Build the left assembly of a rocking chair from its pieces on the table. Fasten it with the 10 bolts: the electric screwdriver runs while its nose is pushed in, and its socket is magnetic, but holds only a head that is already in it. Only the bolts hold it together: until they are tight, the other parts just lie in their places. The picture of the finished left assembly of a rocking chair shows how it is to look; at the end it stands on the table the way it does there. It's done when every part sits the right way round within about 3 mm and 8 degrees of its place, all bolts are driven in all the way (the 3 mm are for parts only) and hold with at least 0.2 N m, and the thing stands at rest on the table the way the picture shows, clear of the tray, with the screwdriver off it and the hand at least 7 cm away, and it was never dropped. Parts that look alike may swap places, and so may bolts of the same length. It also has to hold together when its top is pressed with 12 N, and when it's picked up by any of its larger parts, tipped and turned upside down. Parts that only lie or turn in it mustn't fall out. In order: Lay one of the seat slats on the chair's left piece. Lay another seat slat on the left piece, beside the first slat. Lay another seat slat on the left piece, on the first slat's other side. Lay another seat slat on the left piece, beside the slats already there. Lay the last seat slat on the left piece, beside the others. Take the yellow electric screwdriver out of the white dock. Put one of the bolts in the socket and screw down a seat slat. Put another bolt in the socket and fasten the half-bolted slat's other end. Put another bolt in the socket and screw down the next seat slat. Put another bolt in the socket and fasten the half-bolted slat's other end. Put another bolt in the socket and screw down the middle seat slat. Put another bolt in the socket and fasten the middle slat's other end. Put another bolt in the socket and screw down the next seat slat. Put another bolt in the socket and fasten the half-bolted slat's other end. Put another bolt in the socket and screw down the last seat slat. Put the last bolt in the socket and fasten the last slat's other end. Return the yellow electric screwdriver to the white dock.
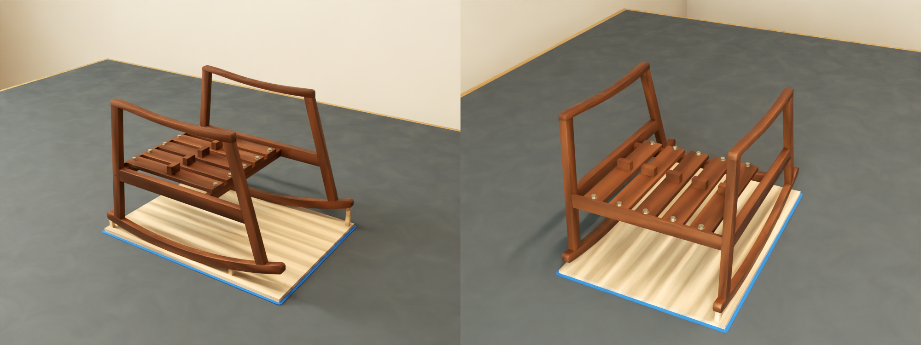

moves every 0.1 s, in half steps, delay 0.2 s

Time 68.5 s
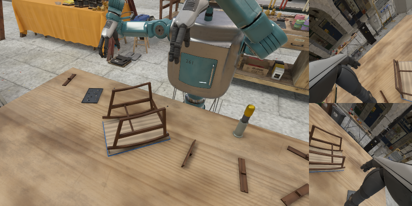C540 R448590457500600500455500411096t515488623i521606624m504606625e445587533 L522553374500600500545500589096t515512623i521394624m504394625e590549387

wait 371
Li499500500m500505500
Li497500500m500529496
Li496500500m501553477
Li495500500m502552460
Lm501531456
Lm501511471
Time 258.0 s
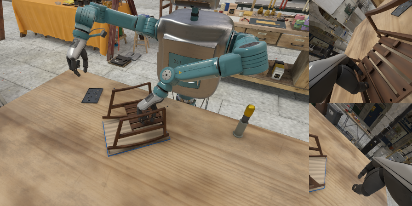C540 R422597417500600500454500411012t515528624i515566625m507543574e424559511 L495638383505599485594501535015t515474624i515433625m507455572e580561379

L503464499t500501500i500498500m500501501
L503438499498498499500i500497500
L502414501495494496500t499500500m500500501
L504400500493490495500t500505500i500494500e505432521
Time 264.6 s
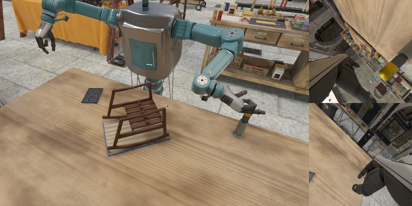C540 R358597476500600500454500411012t515528624i515566625m507543574e361561569 L599610385597511523478490597071t515512623i515397624m507456574e588573449

B498492500
hold
hold
hold
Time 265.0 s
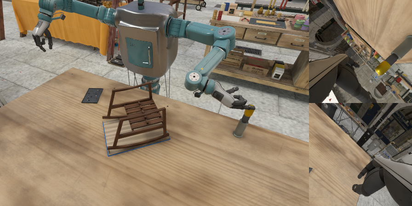C540 R355597479500600500454500411012t515528624i515566625m507543574e357561572 L595610388597511523478490597071t515512623i515397624m507456574e585573452

hold
hold
hold
hold
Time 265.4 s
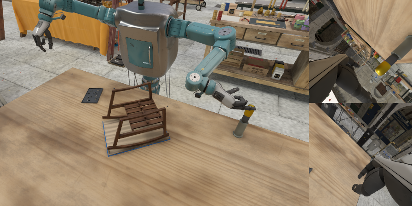C540 R355597479500600500454500411012t515528624i515566625m507543574e357560572 L595610388597511523478490597071t515512623i515397624m507456574e585573452

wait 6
L500502500
L501520498
L503544497e494522493
L505566498
L509580499
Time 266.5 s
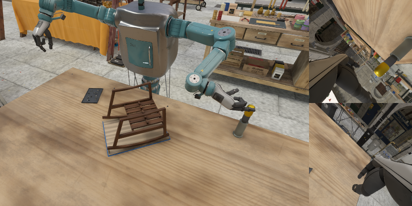C540 R355597479500600500454500411012t515528624i515566625m507543574e357561572 L595615388597511523478490597071t515512623i515397624m507456574e584575451

L510568502e491532495
L512544502
L513522505
L509510503
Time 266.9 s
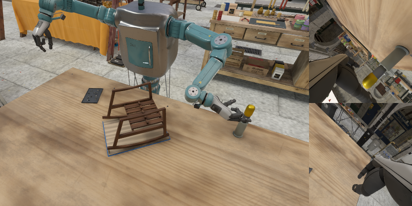C540 R355597479500600500454500411012t515528624i515566625m507543574e357560572 L598628388597511524477490597071t515512623i515397624m507456574e582581450

hold
L503500499
hold
hold
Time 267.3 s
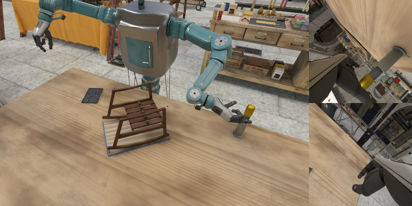C540 R355597479500600500454500411012t515528624i515566625m507543574e357560572 L599629389597511523478490597071t515512623i515397624m507456574e583582450

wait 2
Li501498499m500500502
Li502498500m499498516
Li504497500m498484537
Li505497499m498451546
Li504499500m499442533
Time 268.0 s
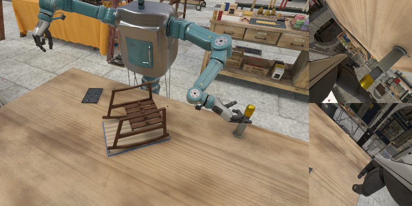C540 R355597479500600500454500411012t515528624i515566625m507543574e357560572 L599629388597511523478490597071t515512623i516396624m506456584e583582450

Lm500460513
Lm500480501
Lm500492499
hold
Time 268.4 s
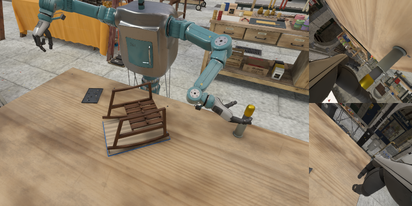C540 R355597479500600500454500411012t515528624i515566625m507543574e357560572 L599629388597511523478490597096t515512623i521395624m504401626e583582450

hold
Lm500499500
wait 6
L502500501
L514502503
L528502506
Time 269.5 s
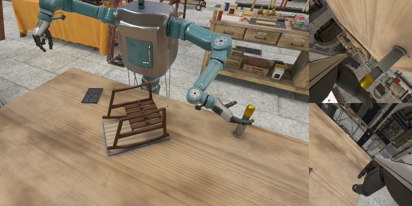C540 R355597479500600500454500411012t515528624i515566625m507543574e357560572 L599629388597511523478490597096t515512623i521394624m504394625e583582450

L537504510
L541506511
L541504511
L539502510
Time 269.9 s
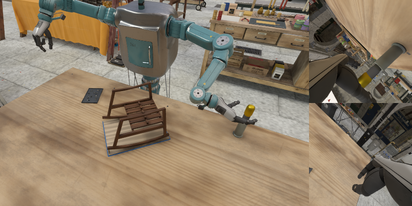C540 R355597479500600500454500411012t515528624i515566625m507543574e357560572 L605630390597511523478490597096t515512623i521394624m504394625e587582454

L539504510
L541506511
L541506509
L538504508
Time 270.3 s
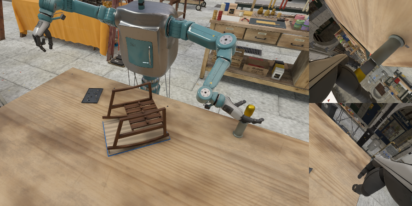C540 R355597479500600500454500411012t515528624i515566625m507543574e357560572 L613631392597511523478490597096t515512623i521394624m504394625e591582458

L530504507498502499500
L519502505
L512502502
L508502501
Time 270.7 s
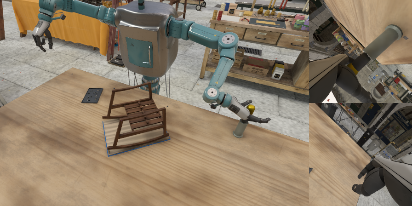C540 R355597479500600500454500411012t515528624i515566625m507543574e357560572 L621632394597511523478491597096t515512623i521394624m504394625e594582461

hold
hold
hold
hold
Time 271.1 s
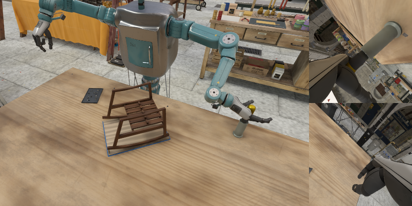C540 R355597479500600500454500411012t515528624i515566625m507543574e357560572 L622632394597511522479491597096t515512623i521394624m504394625e594582461

hold
Li500501500
Lt504491503i500520503m500508501
Lt510473503i500553491m500532495
Lt515441494i499564462m501563465
Lt515436480i499540438m501555444
Lt508452477i500510453m501529451
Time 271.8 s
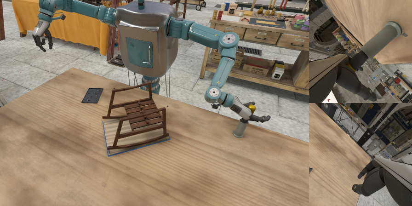C540 R355597479500600500454500411012t515528624i515566625m507543574e357560572 L622632394597511522479491597030t524484627i521448614m504431617e594582461

Lt504482487i500495476m500504474
Lt499490491i500495488m500500487
Lt501494495i501494488m500499487
Li501493487m500498486
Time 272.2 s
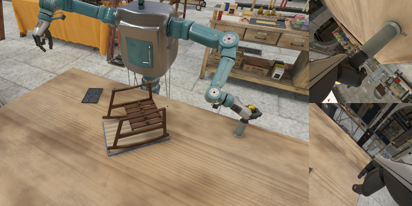C540 R355597479500600500454500411012t515528624i515566625m507543574e357560572 L622632394597511522479491597000t533442608i520463574m505461576e595582462

Lt501498498i501492487m500498485
Lt500497498i501492486m500497485
Lt500497498i501491485m500496484
Li501490485m500494485
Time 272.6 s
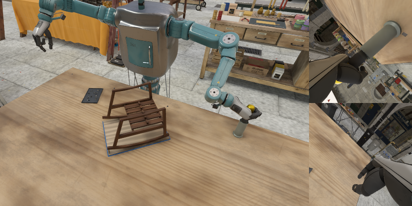C540 R355597479500600500454500411012t515528624i515566625m507543574e357560572 L622632394597511522479491597000t534439605i520463573m505462574e595582462

Li501489485m500494484
Li501489485m500493484
Lt500497498i501489484m500493483
Lm501492482
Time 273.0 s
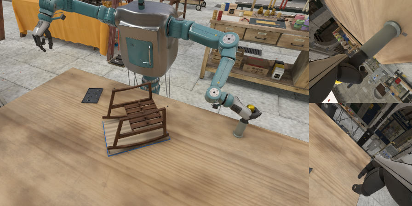C540 R355597479500600500454500411012t515528624i515566625m507543574e357560572 L622632394597511522479491597000t535439604i520464572m505462573e595582462

Li501489484
Lm501492482
Lm500492482
Li501489485m500492481
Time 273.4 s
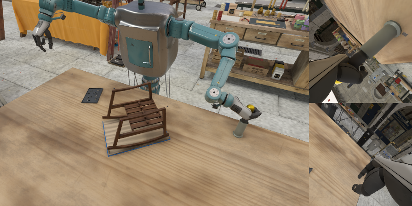C540 R355597479500600500454500411012t515528624i515566625m507543574e357560572 L622632394597511522479491597000t535439604i520464571m506463573e594583461

hold
hold
Li501489485m500492481
Lm500492480
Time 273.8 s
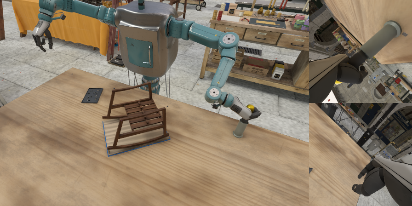C540 R355597479500600500454500411012t515528624i515566625m507543574e357560572 L622632394597511522479491597000t535439604i520465571m505464572e594583461

hold
hold
hold
hold
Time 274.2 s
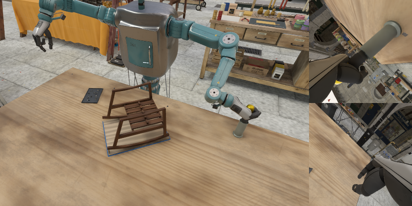C540 R355597479500600500454500411012t515528624i515566625m507543574e357560572 L622632394597511522479491597000t535439604i520465571m505464571e594583461

hold
Lm501491480
hold
hold
hold
Lm500491480
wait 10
Lm501491479
hold
hold
hold
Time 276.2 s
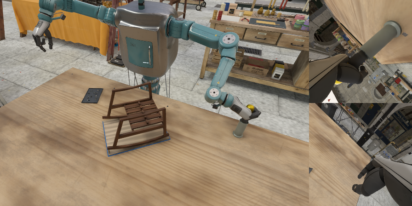C540 R355597479500600500454500411012t515528624i515566625m507543574e357560572 L622632394597511522479491597000t535439604i520465571m506465571e594583461

Li501488486m500491480
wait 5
Li501488487
hold
hold
hold
Lm500491481
hold
Ri500501500
Rt499493502i499509502
Rt499480502i499523502
Rt500468500i500531500 Li501487487
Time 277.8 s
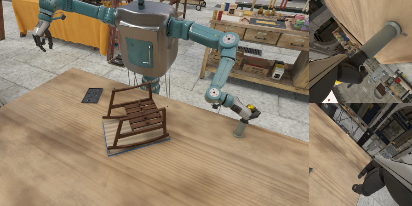C540 R355597479500600500454500411014t515526625i515568626m507543574e357560572 L622632394597511522479491597000t535439604i520465571m505465571e594583461

Rt501468497i501530496
Rt501478496i501518496
Lm501491481
Rt500496499
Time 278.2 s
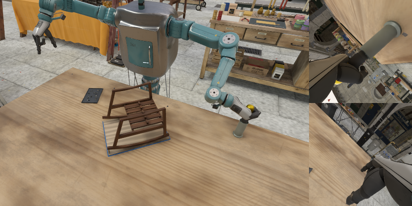C540 R355597479500600500454500411066t515492624i515601625m507543574e357560572 L622632394597511522479491597000t535439604i519465571m505465571e594583461

hold
hold
hold
Li502487487
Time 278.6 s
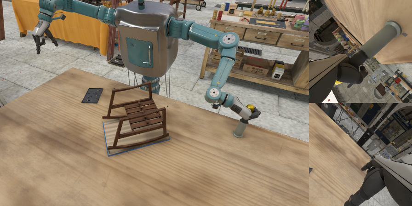C540 R355597479500600500454500411071t515488623i515603625m507543574e357560572 L622632394597511522479491597000t535439604i520465571m506465571e594583461

hold
hold
hold
hold
hold
hold
Lm500490482
hold
Li501487487
hold
hold
hold
Lm500491481
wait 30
Lm501491481
hold
hold
hold
hold
Lm500491481
hold
hold
hold
hold
hold
Li501487487
hold
hold
hold
hold
hold
hold
hold
hold
hold
Rt500502501i500501500 L498498499
R504506500 L500482500
R509512499500498500500i500498501 L500460500
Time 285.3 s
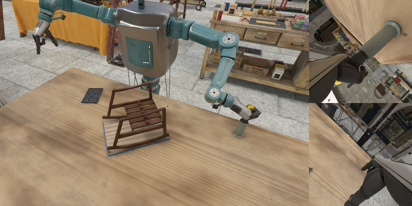C540 R355597479500600500454500411070t515488623i515603625m507543574e357560572 L622632394597511522479491597000t535439604i519465571m505465571e594583461

R513518499498498499500t500503501i500499500 L498434499
R516520497498496499500t500508502i500492502 L497414497
R514522497t500520503i500483503m500500497 L493402497499502502500
R514522497499496497500t501528503i501476502 L485398499499506502500
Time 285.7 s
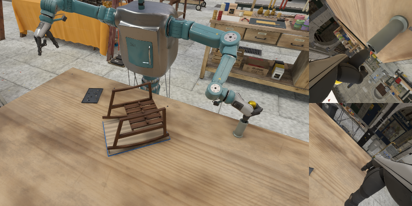C540 R357600478500600499455500410066t515491624i515600626m507543574e357561572 L622622393597511522479491597000t535439604i519465571m505465571e598581465

R514522497499496497500t501530501i501475500m500500497 L469402497500512500500
R513522499499496497500t501526498i501479497m500500497 L452412493500516500500
R514522497498496499500t501514498i501491498m500500497 L432422487500520500500
R514522497498494499500t501509498i501495498m500500497 L418430484500524500500
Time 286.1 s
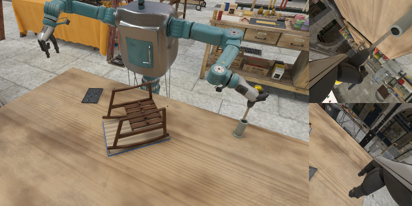C540 R360604478501600499458500409019t516522627i516567629m507543571e356563572 L617602393598512516485491598000t535439604i519465571m505465571e601579470

R516522497499494497500t500505497i500498497m500500497 L409442485500526500500
R515520499499494497500t500506496i501495496m500500497 L406450484500528500500
R516520497497494497500t500505495i501496495m500500497 L404458483500532500500
R516522497497492497500t500505497i500496497m500500497 L404460481500536500500
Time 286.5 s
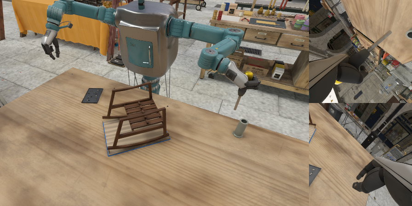C540 R363609477503600498462499408001t517535624i517558625m507543567e356564572 L600588389599512498503490599000t535439604i519465571m505465571e599577467

R516522497497492497500t500500499i500501499m500500497 L406462482500540500500
R514520497497492497500t500500499i500501499m500501498 L408466485499544502500
R516520497497492497500t500497500i500503500 L407470491499548502500
R516522497499490497500t500500499i500500499m500501499 L407472497499552502500
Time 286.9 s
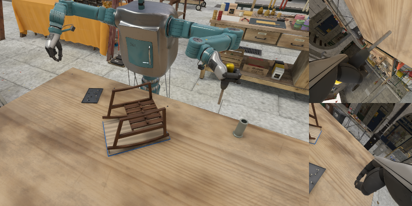C540 R367613476505600496467498406000t517539620i518555621m507544563e356566572 L579580384595511471530490595000t535439604i519465571m505465571e597575464

R514522497499490497500t500498500i500502500m500501499 L408472502500556500500
R514522497498492495500t501501500i500499500 L407474504500560500500m500491481
R514522497498492495500t501499501i500502501 L404478507500564500500
R514522497497490497500t500502500i500499500 L402484510499566502500
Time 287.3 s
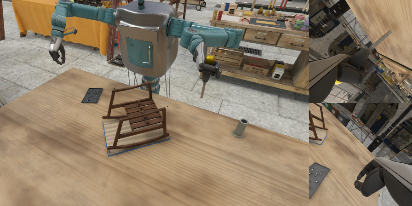C540 R370618475507600496473498404000t517538620i518557620m507545562e356568572 L558574382577511437564490576000t535439604i519465571m505465571e598575466

R514520497497490497500t500499500i500501500 L404488511501570503500
R514522497497492497500t500502499i500498499 L405490514502572501500
R514522497499492497500t500498500i500501500 L410490518502574501500
R515522499499492497500t500501499i500499499 L413492521502574501500
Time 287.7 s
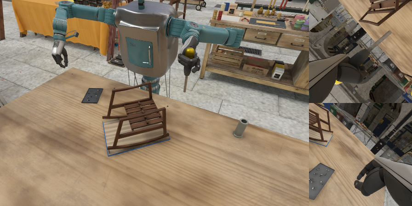C540 R373622474511599494479496402000t517538620i518557621m507545562e355569572 L536571384539511408592490538000t535439604i519465571m505465570e601576470

R513520499500494496500t500498501i500502501 L424494521500568500500i502488487
R514520497499494497500t500504499i500497499 L435494519499558502500
R514520497499494497500t500503499i500498499 L442494517501550503500
R514522497499496497500t500499500i500501500 L444496520502548501500
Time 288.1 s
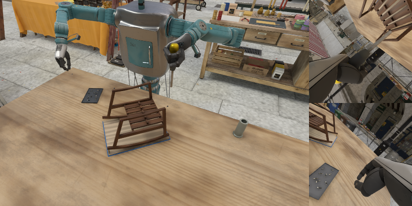C540 R376627474513599494484496401000t517538620i518557621m507545562e355571571 L517569388490511401599489489000t535438604i519465571m505466569e602577471

R516524497499496497500t500501499i500499499e499498491 L441500521502550501500
R518526498499494497500t500502499i500498499m500500501 L437500521500550500500m501489484
R520528497499494497500 L426500526500554500500e467484458
R524536494499494497500e498510482 L415498534500560500500
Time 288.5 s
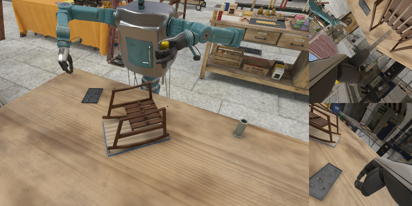C540 R380632473515599494488496401000t517540619i518555620m507545562e355571569 L503569392456512411589490455000t535438604i520465571m505466569e598576466

R528540493 L411496544500562500500e446492439
R530544494501498498500 L412502546500560500500m500489485
R531536492498498499500 L416492554499556502500e434508443
R529542496 L420502560500552500500e427530443
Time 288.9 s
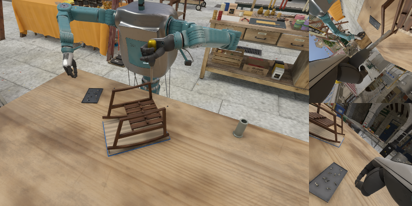C540 R385640472516598494491495400000t518541618i518554619m507545562e355573564 L484569401424511437563490423000t535438604i520464571m506466569e587574454

R528542493 L426504562501546498500e429534450
R527544495 L431500566501542498500m500488486e429536456
R527538495 L432496573500538500500e426536464
R525534496 L433498576500534500500e424538469
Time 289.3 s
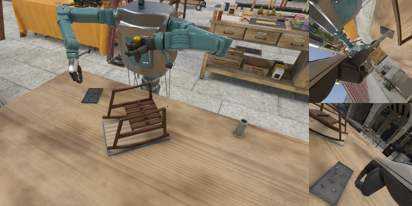C540 R391648471517598494492495400000t518541618i518554619m507545562e355577558 L467569415406511468531490405000t535438604i520464571m506466569e572581444

R520530497 L435500578501532498500m499488487e424540474
R513528499 L438502579503528499500i502489486e422542480
R507522498 L438498579501526498500e422540486
R504518500 L441498578500522500500t499497499
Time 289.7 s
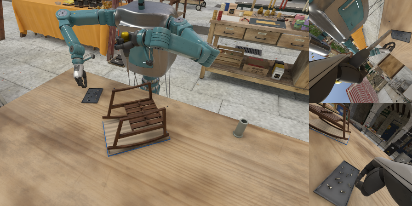C540 R396656470517598494492495400000t518541618i518554619m507545562e355581554 L453569432401511492506490401000t535438604i520464571m505466569e556589438

R502518501 L450500565501518498500
R500512500 L462498550501514498500
R500508500 L476498536500510500500t499497498m500488487
R500506500 L484500526500506500500
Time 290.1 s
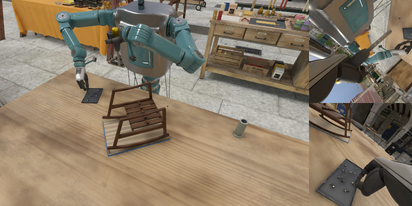C540 R397660470517598494492495400000t518541618i518554619m507545562e355583553 L442569447401511507492490401000t535438604i520464571m505466570e544593436

R500504500 L491500514
R500502500 L495500509i501489485
R500502500
hold
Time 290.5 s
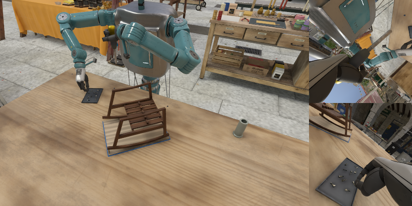C540 R397661470517598493492495400000t518541618i518554619m507545562e356584553 L438569452401511511488490401000t535438603i520464571m505466570e541593436

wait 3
Lm501488487
hold
hold
Li502490484
hold
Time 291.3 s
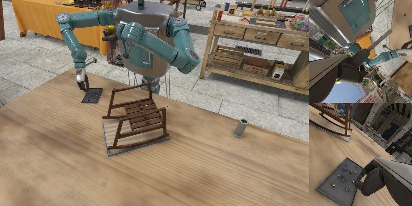C540 R397661470517598493492495400000t518541618i518554619m507545562e356584553 L438569453401511511488490401000t535438603i519464571m506465570e541593436

hold
Lm500488487
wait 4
Lm499488487
hold
hold
hold
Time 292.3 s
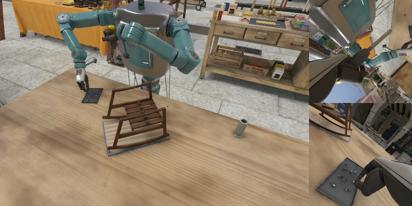C540 R397661470517598493492495400000t518541618i518554619m507545562e356584553 L438569453401511511488490401000t535438603i520464571m505465570e541593436

hold
hold
hold
hold
Lm500488487
hold
hold
hold
Lm501488488
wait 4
Li501490484
hold
Lm500488487
hold
hold
Li502490483
Lm499489487
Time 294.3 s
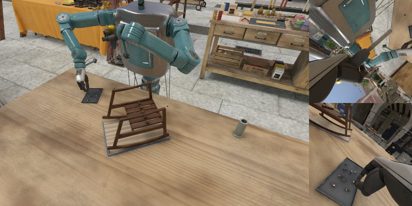C540 R397661470517598493492495400000t518541618i518554619m507545562e356584553 L438569453401511511488490401000t535438603i519464571m506465570e541593436

hold
hold
hold
hold
Lm500488487
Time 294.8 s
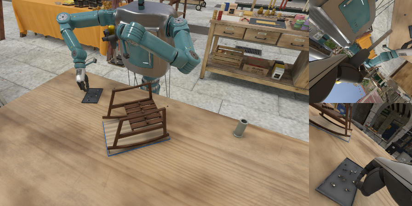C540 R397661470517598493492495400000t518541618i518554619m507545562e356584553 L438569453401511511488490401000t535438603i520465571m505466570e541593436

hold
hold
hold
hold
Lm501488487
Li502490484
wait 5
Lm500488488
R500502500t500495502i500504502
R500506500t499489504i499511504
R502508501t499485504i499514504
